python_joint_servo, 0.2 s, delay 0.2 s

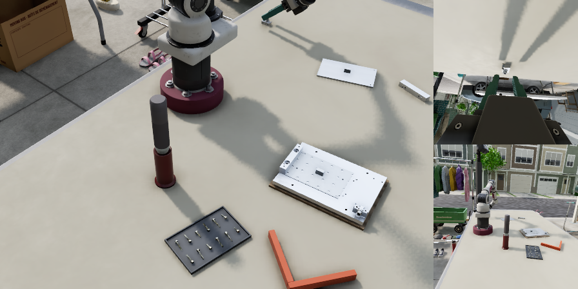R joints -74 61 84 29 77 16, -54 440 38, -74 -2 -67, 3 -100 1, 30. Camera 716 -785 821, -45 57 -69, 77 63 1
arm.servo_j([-1.298, 1.058, 1.462, 0.507, 1.344, 0.288])
arm.gripper.move(0.030)

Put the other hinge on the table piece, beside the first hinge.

arm.servo_j([-1.300, 1.061, 1.468, 0.525, 1.328, 0.282])
arm.gripper.move(0.040)
